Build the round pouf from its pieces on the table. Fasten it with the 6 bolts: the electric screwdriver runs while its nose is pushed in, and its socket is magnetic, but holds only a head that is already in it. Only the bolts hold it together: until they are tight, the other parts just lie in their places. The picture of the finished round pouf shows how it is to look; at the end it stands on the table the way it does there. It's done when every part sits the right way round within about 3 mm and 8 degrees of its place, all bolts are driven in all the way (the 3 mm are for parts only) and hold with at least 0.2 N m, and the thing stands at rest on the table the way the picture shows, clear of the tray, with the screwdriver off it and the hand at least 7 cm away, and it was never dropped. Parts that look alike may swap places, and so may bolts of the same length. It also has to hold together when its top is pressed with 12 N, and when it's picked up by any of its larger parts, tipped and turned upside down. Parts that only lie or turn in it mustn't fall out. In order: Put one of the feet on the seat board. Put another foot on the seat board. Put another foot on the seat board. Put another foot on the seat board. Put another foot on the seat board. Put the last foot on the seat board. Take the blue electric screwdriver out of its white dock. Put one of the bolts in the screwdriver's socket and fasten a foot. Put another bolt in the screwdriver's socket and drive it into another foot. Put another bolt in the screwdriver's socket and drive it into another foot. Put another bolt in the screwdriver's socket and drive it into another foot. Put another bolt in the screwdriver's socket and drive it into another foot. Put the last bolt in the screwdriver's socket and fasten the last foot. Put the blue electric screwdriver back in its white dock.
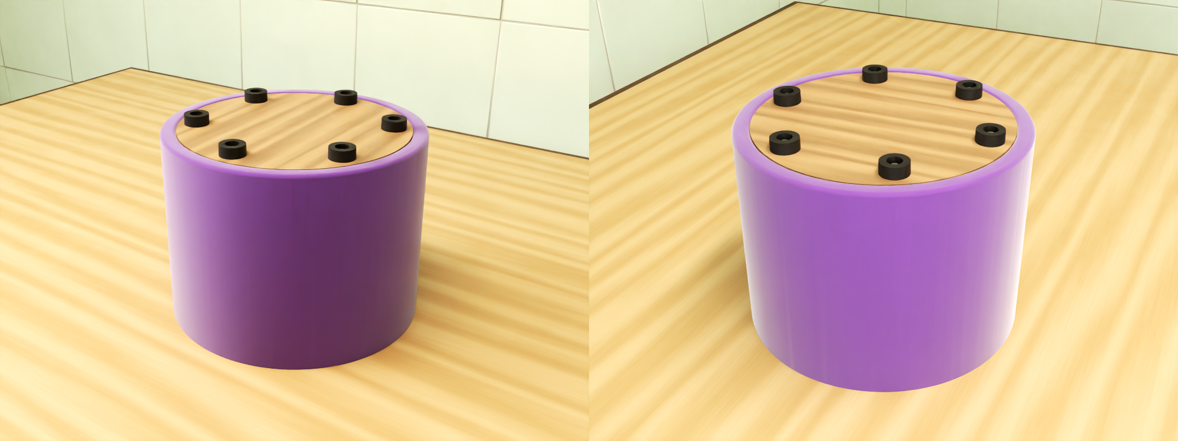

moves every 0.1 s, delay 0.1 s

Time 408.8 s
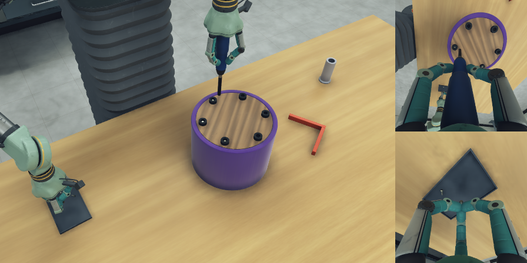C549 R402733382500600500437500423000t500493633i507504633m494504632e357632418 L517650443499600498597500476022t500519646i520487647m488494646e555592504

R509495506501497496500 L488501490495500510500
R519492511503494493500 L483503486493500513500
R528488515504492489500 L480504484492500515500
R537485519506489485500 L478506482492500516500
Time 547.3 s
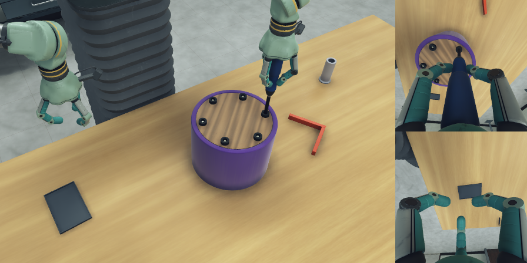C549 R422671408500600500492500400044t500470633i526515633m474515632e354600415 L551660433501600495597498476021t500518646i520486647m489494645e557597505

L502521502
hold
hold
L501521503t500476486
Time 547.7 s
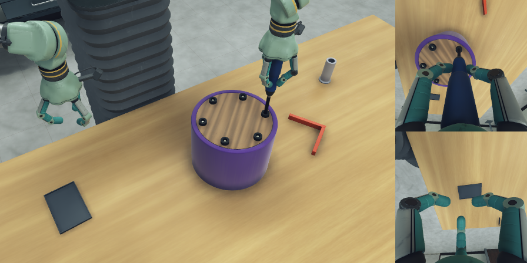C549 R422671408500600500492500400044t500470633i526515633m474515632e354600415 L551660432501600496597498476021t500518646i520486647m489494645e556597505

hold
L501521503
L502521503
hold
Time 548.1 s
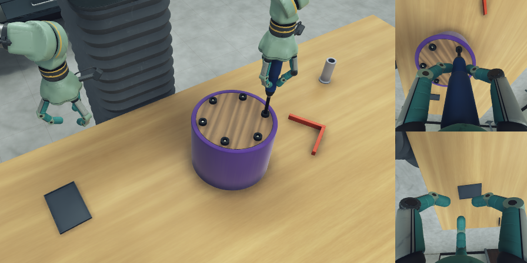C549 R422671408500600500492500400044t500470633i526515633m474515632e354600415 L551660432501600496597498476021t500518646i520486647m489494645e556598505

L502521503
hold
hold
L501521503
